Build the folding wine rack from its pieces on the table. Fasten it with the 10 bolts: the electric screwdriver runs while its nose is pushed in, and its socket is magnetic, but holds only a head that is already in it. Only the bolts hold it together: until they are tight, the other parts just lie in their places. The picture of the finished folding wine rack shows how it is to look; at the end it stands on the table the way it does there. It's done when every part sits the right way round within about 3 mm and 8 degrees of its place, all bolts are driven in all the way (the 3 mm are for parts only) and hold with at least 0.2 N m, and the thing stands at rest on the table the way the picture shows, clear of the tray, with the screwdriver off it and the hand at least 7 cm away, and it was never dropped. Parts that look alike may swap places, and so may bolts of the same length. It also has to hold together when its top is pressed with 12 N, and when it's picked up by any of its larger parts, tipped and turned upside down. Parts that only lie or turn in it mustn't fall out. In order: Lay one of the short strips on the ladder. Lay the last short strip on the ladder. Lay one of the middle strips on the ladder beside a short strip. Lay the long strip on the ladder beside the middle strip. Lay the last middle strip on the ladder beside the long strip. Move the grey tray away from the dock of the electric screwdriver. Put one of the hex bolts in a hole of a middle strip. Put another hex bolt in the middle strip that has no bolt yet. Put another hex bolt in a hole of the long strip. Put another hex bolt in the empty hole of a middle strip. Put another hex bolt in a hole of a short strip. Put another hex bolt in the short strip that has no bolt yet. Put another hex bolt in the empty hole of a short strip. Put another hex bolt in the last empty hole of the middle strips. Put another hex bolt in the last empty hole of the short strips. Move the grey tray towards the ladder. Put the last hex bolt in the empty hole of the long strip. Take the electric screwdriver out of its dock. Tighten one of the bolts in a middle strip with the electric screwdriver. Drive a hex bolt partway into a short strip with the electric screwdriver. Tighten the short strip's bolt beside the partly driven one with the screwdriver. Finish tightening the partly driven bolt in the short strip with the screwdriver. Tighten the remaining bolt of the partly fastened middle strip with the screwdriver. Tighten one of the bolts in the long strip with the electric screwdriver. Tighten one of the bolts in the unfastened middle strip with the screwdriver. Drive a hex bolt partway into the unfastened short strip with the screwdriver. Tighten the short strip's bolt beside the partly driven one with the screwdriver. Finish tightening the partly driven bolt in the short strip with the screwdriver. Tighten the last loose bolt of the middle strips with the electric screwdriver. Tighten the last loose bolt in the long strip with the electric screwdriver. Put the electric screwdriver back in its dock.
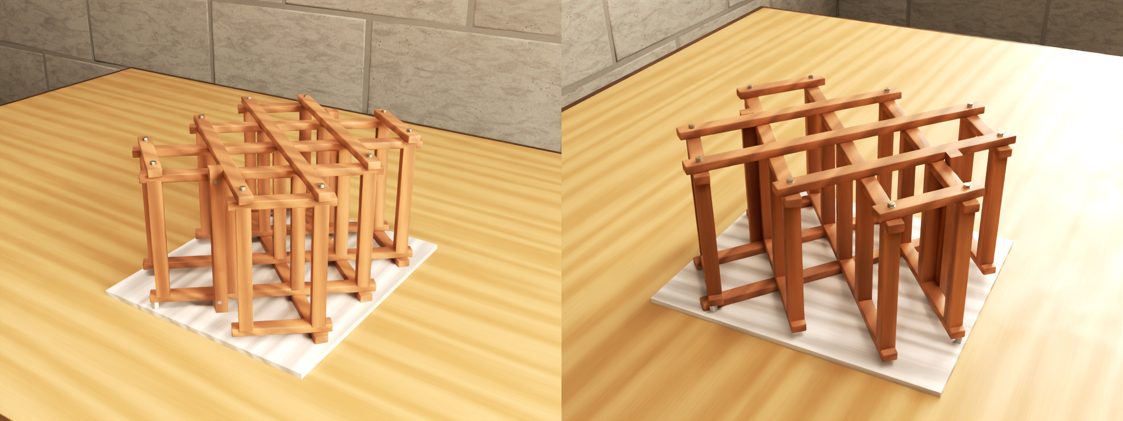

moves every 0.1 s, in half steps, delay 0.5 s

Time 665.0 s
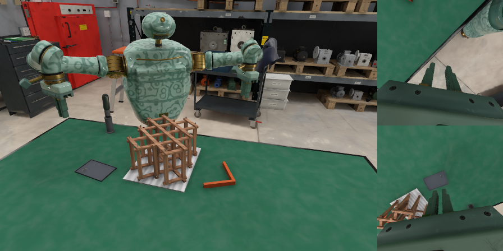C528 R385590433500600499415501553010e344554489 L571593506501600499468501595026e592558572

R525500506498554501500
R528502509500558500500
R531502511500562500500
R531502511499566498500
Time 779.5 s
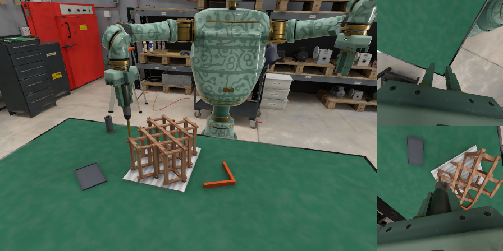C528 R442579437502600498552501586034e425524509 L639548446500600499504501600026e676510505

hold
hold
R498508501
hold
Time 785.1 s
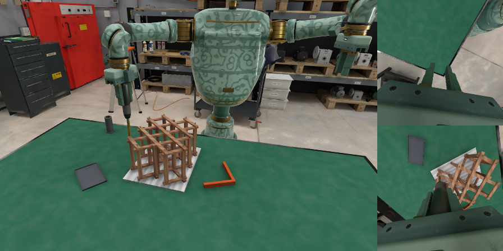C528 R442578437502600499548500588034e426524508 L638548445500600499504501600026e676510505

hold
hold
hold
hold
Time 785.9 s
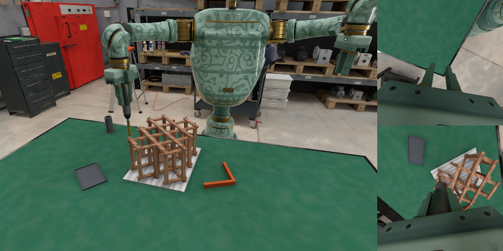C528 R442578437502600499548500588034e426524508 L638548445500600499504501600026e676510505

hold
hold
hold
hold
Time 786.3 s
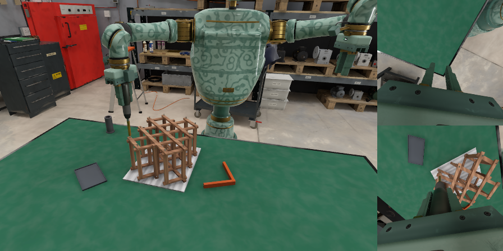C528 R442578437502600499548500588034e426524508 L638548445500600499504501600026e676510505

hold
hold
hold
hold
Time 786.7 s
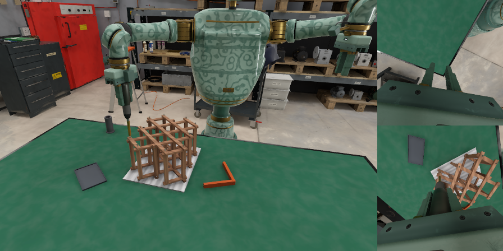C528 R442578437502600499548500588034e426524508 L638548445500600499504501600026e676510505

hold
hold
hold
hold
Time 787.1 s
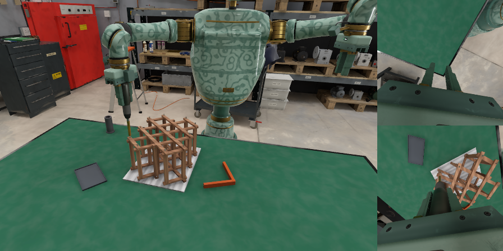C528 R442578437502600499548500588034e426524508 L638548445500600499504501600026e676510505

hold
hold
hold
hold
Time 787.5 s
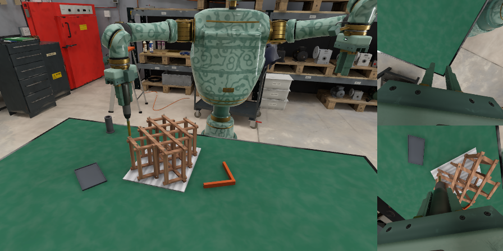C528 R442578437502600499548500588034e426524508 L638548445500600499504501600026e676510505

hold
hold
hold
hold
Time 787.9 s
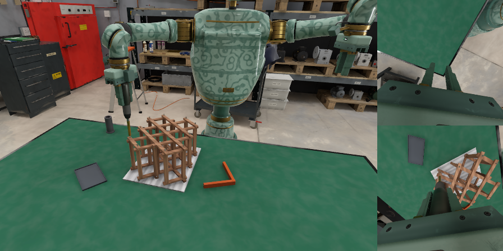C528 R442578437502600499548500588034e426524508 L638548445500600499504501600026e676510505

hold
hold
hold
hold
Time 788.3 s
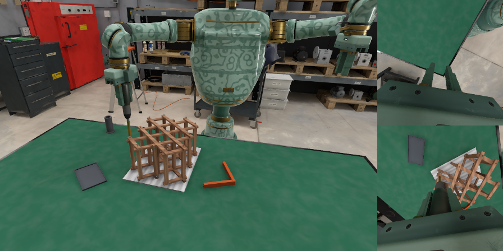C528 R442578437502600499548500588034e426524508 L638548445500600499504501600026e676510505

hold
R500494500
R500488500
R503480497
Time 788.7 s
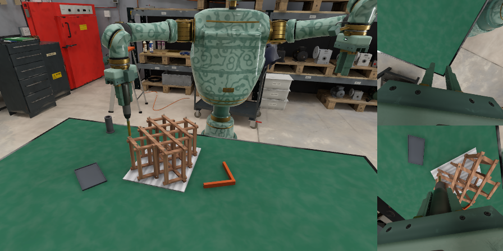C528 R442578437502600499548500588034e426524508 L638548445500600499504501600026e676510505

R511476484
R521480468
R528486452
R531492447
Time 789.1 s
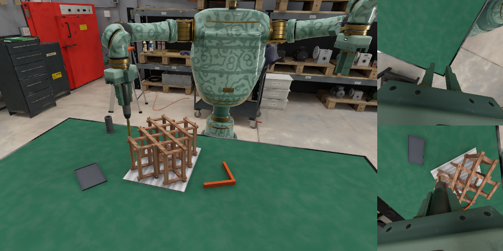C528 R442577437502600499548500588034e426523508 L638548445500600499504501600026e676510505

R527498455
R521502468
R511504484498500501500
R504504492
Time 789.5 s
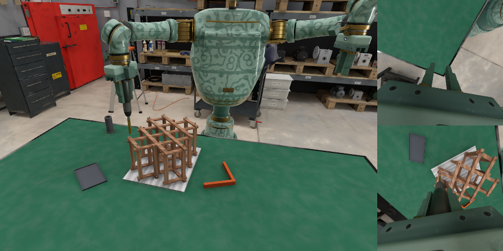C528 R445573432502600499548500588034e430522502 L638548446500600499504501600026e676510505

R499500498498500501500
R501498502
hold
hold
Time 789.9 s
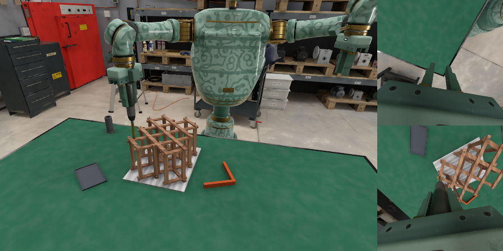C528 R451574423502600499548500588034e436522495 L639548445500600499504501600026e676510505

hold
hold
hold
hold
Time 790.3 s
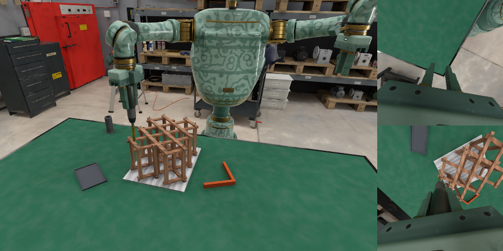C528 R451575422501600498548501588034e436522495 L638548445500600499504501600026e676510505

hold
hold
hold
hold
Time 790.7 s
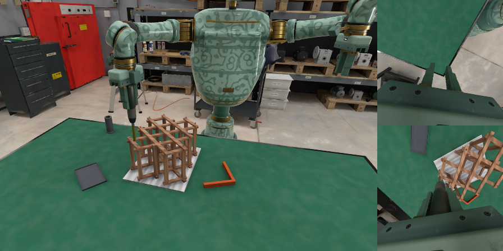C528 R451575422501600498548501588034e436522495 L638548445500600499504501600026e676510505

hold
hold
hold
hold
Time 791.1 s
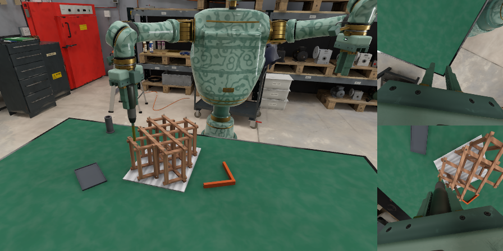C528 R451575422501600498548501588034e436522495 L638548445500600499504501600026e676510505

hold
hold
hold
hold
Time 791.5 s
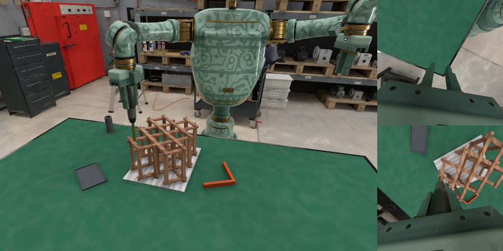C528 R451575422501600498548501588034e436522495 L638548445500600499504501600026e676510505

hold
hold
hold
hold
